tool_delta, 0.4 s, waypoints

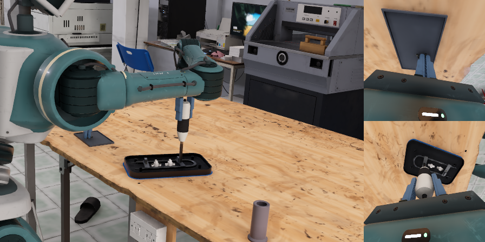R 33 416 1479, 0 100 1, -67 0 -74, 37. L -311 575 1708, -12 96 24, -91 0 -42, 2. Base. Camera 592, 2 28 96, 100 -6 0

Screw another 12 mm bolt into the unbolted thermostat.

R500500485500500501463 L497497454502501512501 B500500500
